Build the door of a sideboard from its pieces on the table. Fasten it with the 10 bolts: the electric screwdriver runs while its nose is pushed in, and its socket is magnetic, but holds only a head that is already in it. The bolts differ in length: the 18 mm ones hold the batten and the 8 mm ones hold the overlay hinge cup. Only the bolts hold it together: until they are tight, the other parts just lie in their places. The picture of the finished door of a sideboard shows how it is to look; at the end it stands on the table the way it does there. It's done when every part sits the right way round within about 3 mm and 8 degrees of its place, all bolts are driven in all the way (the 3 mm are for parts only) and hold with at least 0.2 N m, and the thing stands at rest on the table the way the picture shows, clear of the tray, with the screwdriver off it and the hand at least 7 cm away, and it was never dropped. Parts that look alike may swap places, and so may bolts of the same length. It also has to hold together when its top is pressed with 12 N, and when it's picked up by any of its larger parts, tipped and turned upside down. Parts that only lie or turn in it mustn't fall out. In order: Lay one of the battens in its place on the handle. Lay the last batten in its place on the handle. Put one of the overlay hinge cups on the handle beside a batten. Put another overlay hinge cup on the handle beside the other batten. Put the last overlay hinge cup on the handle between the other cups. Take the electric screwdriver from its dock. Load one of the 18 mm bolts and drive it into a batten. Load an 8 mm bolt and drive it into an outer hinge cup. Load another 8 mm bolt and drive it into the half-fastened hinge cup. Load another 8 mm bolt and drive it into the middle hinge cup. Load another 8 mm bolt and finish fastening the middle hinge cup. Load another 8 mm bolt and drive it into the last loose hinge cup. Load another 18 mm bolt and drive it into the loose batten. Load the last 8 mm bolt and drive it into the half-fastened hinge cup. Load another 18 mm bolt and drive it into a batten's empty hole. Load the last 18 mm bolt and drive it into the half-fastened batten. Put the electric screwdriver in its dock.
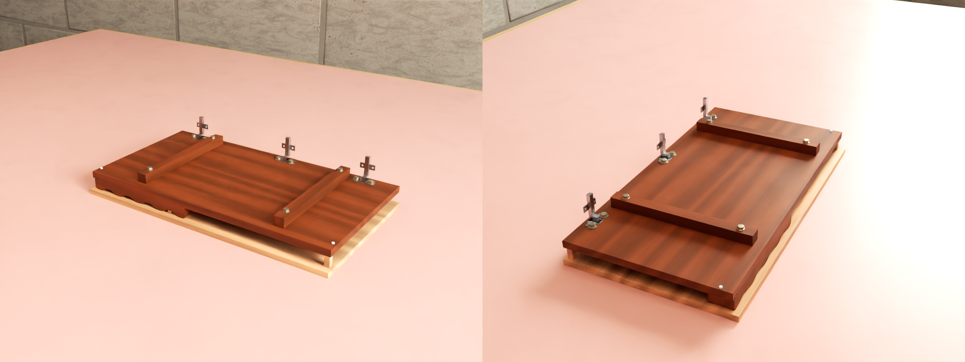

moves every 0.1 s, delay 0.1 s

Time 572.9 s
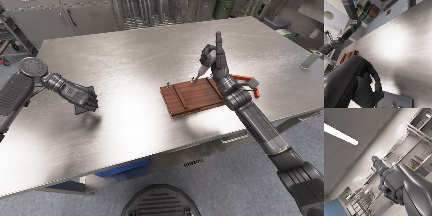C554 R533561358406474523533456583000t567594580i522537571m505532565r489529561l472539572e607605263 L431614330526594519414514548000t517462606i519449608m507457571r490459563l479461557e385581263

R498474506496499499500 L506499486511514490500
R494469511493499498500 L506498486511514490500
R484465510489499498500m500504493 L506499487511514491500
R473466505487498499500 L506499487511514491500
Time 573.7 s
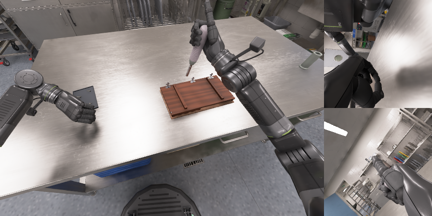C554 R518543360404479521526477594000t567594580i522537571m505532565r489529561l472539572e604596277 L436613320559575530442513581000t517462606i519449608m507457571r490459563l479461557e383586255

R449496477493484500500 L506499490509512492500
R451497477495482500500 L506500491508511493500
R452498476497481501500 L504500493507509494500
R454499475499481503500 L504499493506508495500
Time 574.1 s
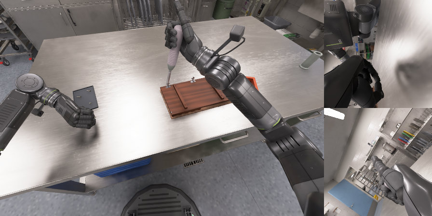C554 R495541350402479500502488599000t567594580i522537571m505532565r489529561l472539572e598590288 L439612315573563527460507591000t517462606i519449608m507457571r490459563l479461557e384588254

R456501474501481504500 L503498494505506496500
R458502474503481506500 L503499495504505497500
R461502474504482508500 L502499496503503498500
R463503474505483509500 L502499498501502499500
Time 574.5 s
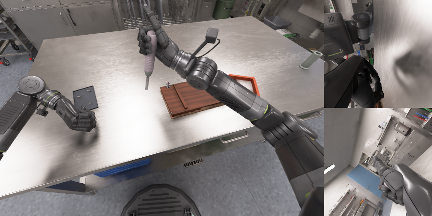C554 R479542340406474477480487597000t567594580i522537571m505532565r489529561l472539572e594585294 L440612314578558525467503594000t517462606i519449608m507457571r490459563l479461557e384589253

R466504475505484510500e473493515
R470505477505486511500 L501499499
R475507479505489511500
R479509481505491510500
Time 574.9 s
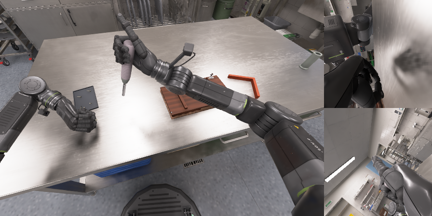C554 R466544330418463456462478590000t567594580i522537571m505532565r489529561l472539572e584582300 L440612313579557524468503595000t517462606i519449608m507457571r490459563l479461557e385589253

R484516485503493508500 L501499499501500500500
R489520490502495506500
R494521494e489507499
R498516497
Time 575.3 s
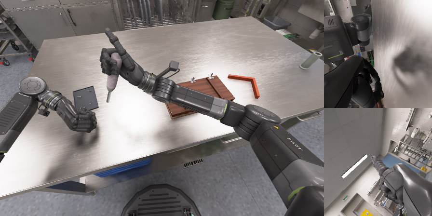C554 R459550324428456447457469585000t567594580i522537571m505532564r489529561l472539572e575587300 L440612313579556525469502595000t517462606i519449608m507457571r490459563l479461557e385589253

R500512499501500500500
R501508499
hold
hold
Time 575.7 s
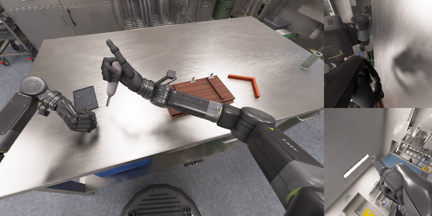C554 R459555323428456446456468584000t567594580i522537571m505532564r489529561l472539572e573588299 L440612313579557525469502595000t517462606i519449608m507457571r490459563l479461557e385589253

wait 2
R501498499
Lt501498500i501503499r500500499l500499499
Li501503498m500500498r500499498l500499498
hold
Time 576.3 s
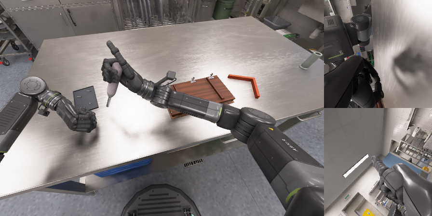C554 R459556323428456446456468584000t567594580i522537571m505532564r489529561l472539572e573588299 L440612313579557525468502595000t517462606i519449608m507457571r490459563l478461557e385589253

Lt500497499m500500498r500499498l501500498
Lm500499498
hold
Lr500500499
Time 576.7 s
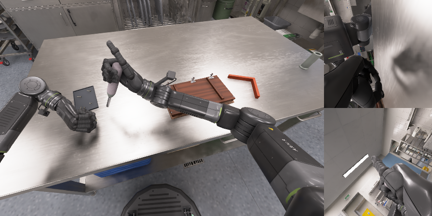C554 R459556323428456446456468584000t567594580i522537571m505532564r489529561l472539572e573588299 L440612313579557525468502595000t518462606i520449608m507456568r490458561l479460555e385589253

hold
hold
hold
hold
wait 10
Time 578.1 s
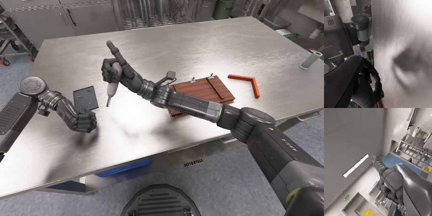C554 R459556323428456446456468584000t567594580i522537571m505532564r489529561l472539572e573588299 L440612313579557525469502595000t518462606i520449608m507456567r490459560l479460554e385589253

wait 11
R500497496500502501500
R500496493499504501500
R498495489498506501500
R498494486497508501500
R496494483496509502500
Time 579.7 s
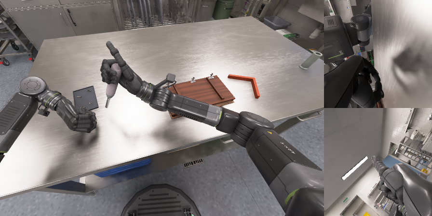C554 R458555322426454450461469587000t567594580i522537571m505532564r489529561l472539571e573593297 L440612313579557525469502595000t518462606i520449608m507456567r490459560l479460554e385589253

R496494482496510502500
R495496483497509502500
R495498484497508501500
R495500487497507501500m500504493
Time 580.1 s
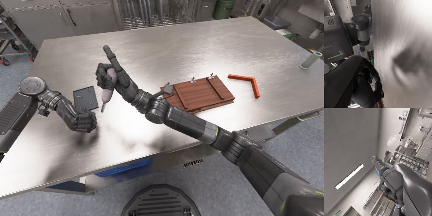C554 R456553315422450464474473593000t567594580i522537571m505532564r489529561l472539571e566610282 L440612313579557525469502595000t518462606i520449608m507456567r490459560l479460554e385589253

R495501488498506501500
R496501491499504501500l500500497
R498500494
R500499497500501501500 Lt501497499
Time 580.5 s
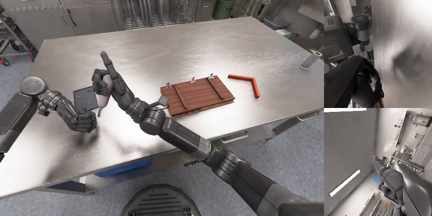C555 R455558310419448472483476596000t567594580i522537570m505532564r489529561l472539571e561620270 L441616312579556523470502595000t518462606i520449608m507456567r490459560l479460554e385593253

hold
hold
hold
hold
hold
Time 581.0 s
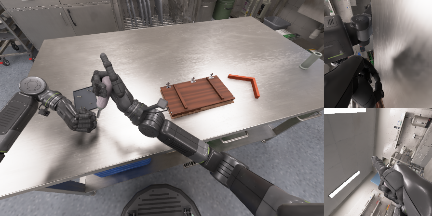C554 R454555312420447471482476595000t567594580i522537570m505532564r489529561l472539571e560617273 L440612313579556525469502595000t518461606i520449608m507456567r490459560l479460554e385589253

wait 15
R500499497
R499501494
R499503492
R499503494500500500500 L501498499
R499503497
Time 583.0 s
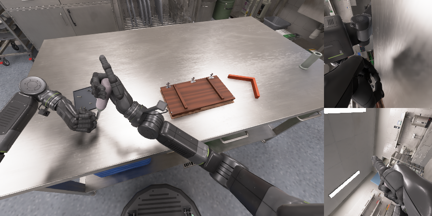C554 R453556310420447471482476595000t567594580i522537570m505532564r489529561l472539571e560618272 L440612313579557525469502595000t518461606i520449608m507456567r490459560l479460554e385589253

R499502499
R499501499
hold
R500499499
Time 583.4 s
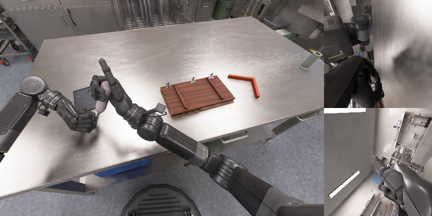C555 R453561308419447473484476596000t567594580i522537570m505532564r489529561l472539571e560622268 L441616312579557523470502595000t518461607i520449608m507456567r490459560l479460554e385593253

Lt500497498
R500499500
R500498500
R499498500 Li500503499
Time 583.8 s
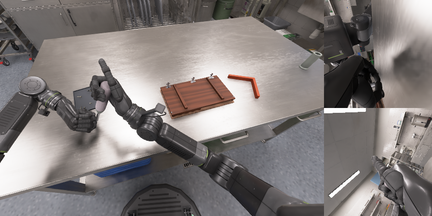C555 R453561308419447473483476596000t567594580i522536570m505532564r489529561l472539571e560622268 L441616312579557523470502595000t519461606i520449608m507456567r490459560l479460554e385593253

hold
R500498500
R499498501499500499500r500503494
R498497503499499498500
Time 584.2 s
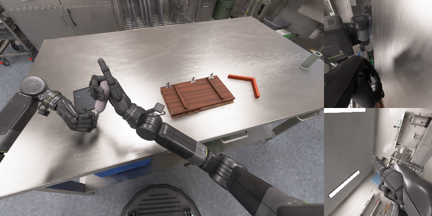C555 R453561309419448473483476596000t567594580i522536570m505532564r489529561l472539571e559621268 L441616312579556523470502595000t518462606i519449608m507456567r490459560l479460554e385593253

R496497504498498497500
R496497505497498497500m500504493
R496497505497499497500l500500497
R496497505498499497500i500501494
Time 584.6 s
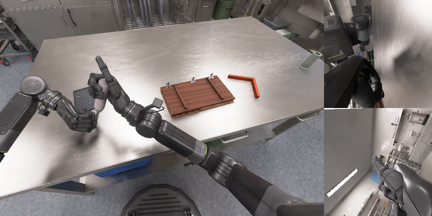C555 R451560311418449473481480596000t567594580i522536570m505532564r489529560l473539571e558621270 L441616312579557523470502595000t518462606i519449608m507456567r490459560l479460554e385593253

R497497503498499497500
R499497502
hold
R501497499 L500498499
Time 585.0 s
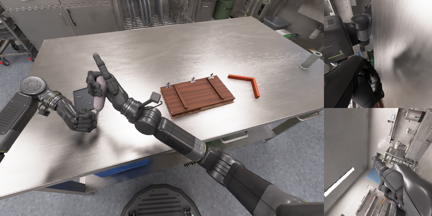C555 R449560313417451474479484596000t567594580i522536570m505531564r489529560l473539571e557620270 L441616312579556523470502595000t518462606i519449608m507456567r490459560l479460554e385593253

R502496499
R503494499 Lt500497499
R504492500 Li501503498
R505491501
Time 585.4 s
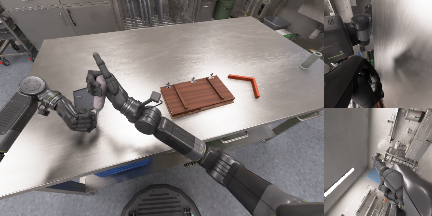C555 R450559313417451474479484597000t567594580i522536570m505531564r489529560l473539571e557620271 L441615312579556523470502595000t518461606i519449608m507456567r490459560l479460554e385593253

R506491503 L501499499t500497499i500502498
R508491507
R510492511
R512496515
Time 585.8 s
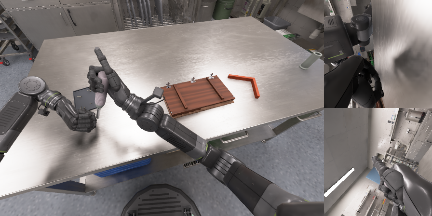C555 R452556314417451474479484596000t567594580i522536570m505531563r489529560l473539571e558619272 L441616312579557523470502595000t518460606i519450607m507456567r490459560l479460554e385593253

R515501517502501502500
R516504516504502504500
R516506513505502504500 L501499499
R513506510504502503500
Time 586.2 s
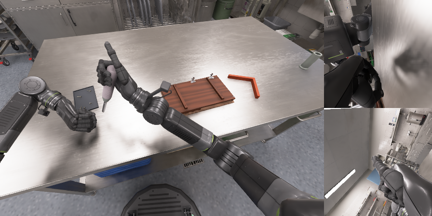C554 R456553322418450472479481596000t567594580i522536570m505531563r489529560l473539571e564611281 L440612313579557525468502595000t518460606i519450607m507456567r490459560l479460554e385589253

R510504507503501503500
R506501503502501502500
hold
hold
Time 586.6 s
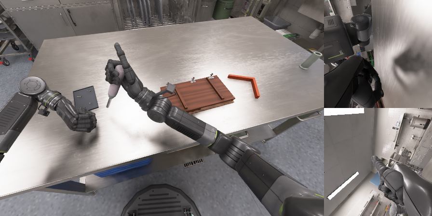C554 R459556326420448472481477595000t567594580i522536570m505531563r489529560l473539571e568608284 L440612313579557525469502595000t518460606i519450607m507456567r490459560l479460554e385589253

R501498499
hold
hold
hold
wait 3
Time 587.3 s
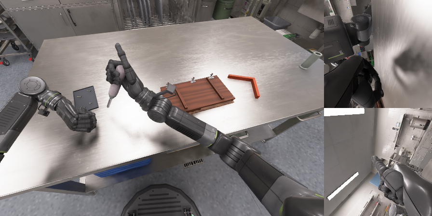C554 R460556326420448472482477596000t567594580i522536570m505531563r489529560l473539571e568609284 L440612313579557525468502595000t518460606i519450607m507456567r490459560l479460554e385589253

hold
hold
hold
hold
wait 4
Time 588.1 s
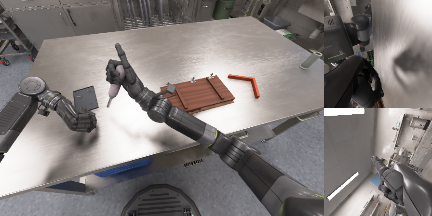C554 R460556326420448472482477596000t567594580i522536570m505531563r489529560l473539571e568609284 L440612313579557525469502595000t518460606i519450607m507456567r490459560l479460554e385589253

hold
hold
hold
hold
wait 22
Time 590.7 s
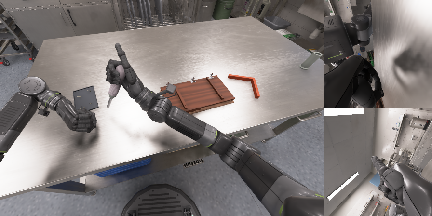C554 R460556326420448472482477596000t567594580i522536570m505531563r489529560l473539571e568609284 L440612313579557525469502595000t518460606i519450607m507456567r490459560l479460554e385589253

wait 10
R501495499 L501498500499499500500t500499499i500501499
R502488499 L500497500497498500500t500502500i500496500m499500502r500500502l500500502
R505481503501501499500 L500495501494496500500t500505500i499492500r499500503l500500503
R511476510500502497500 L499493502492494500500t500506501i499491501m500502505r500500504l500500503
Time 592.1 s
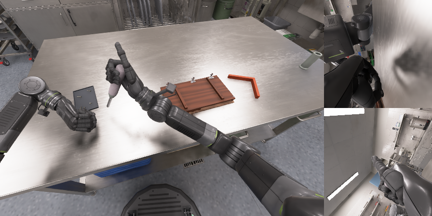C554 R460554326420448472482477596000t567594580i522536570m505531563r489529560l473539571e568609284 L440612313578557525467504594000t518460606i519449607m507456568r490459560l479460555e385589253

R519476520500505493500 L499491504490492500500i499493501r500500502l500500503
R527478529499507490500 L498490504487491500500m500501504r500500502
R534482536499509489500 L497489504485489500500t500501500
R541484540498510488500 L497490504484488500500l500501501
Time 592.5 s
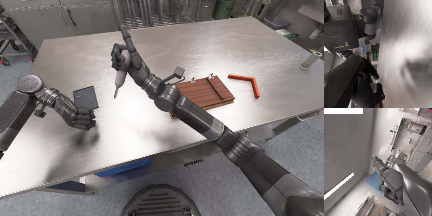C555 R467550331414454478487479597000t567594580i522536570m505531563r489529560l473538571e572609283 L440613314576560523460516590002t518466607i518440608m507458573r490459564l479460558e385592254

R544486538498511488500 L497490504484487501500m500499501r500501501
R546488535498511489500m500504493 L497491504484487501500
R546491533498511490500 L497491504485486500500r500501501
R547492532498512490500 L497491505485486500500
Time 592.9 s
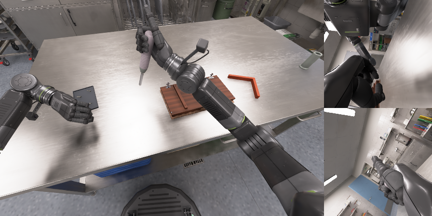C554 R481542349406468491496483598000t566594580i522536570m505531563r489529560l473538571e582599289 L438606317571566523444535575003t518466607i518439608m506457574r490459565l478461559e384587254

R549494530498512491500l500500497 L497491504485486500500
R550497528498512491500e530484496 L497491504485486501500e493493495
R551499525498512492500 L497493504486485501500
R552500523498513492500e528487491 L497493505487485501500
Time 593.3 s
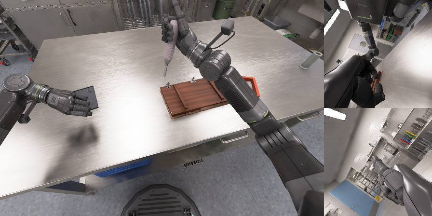C554 R500541362402480507510486599000t566595580i522536570m505531563r489529560l473538571e594593288 L436603319567571522431548554003t518466607i518439608m506457574r490460566l478461559e382586252

R550502519498512493500 L497494504486485501500
R546505516498511494500 L497493504486485501500
R535511511499509496500 L497493504487485501500
R523519507499506497500 L497493504487484501500
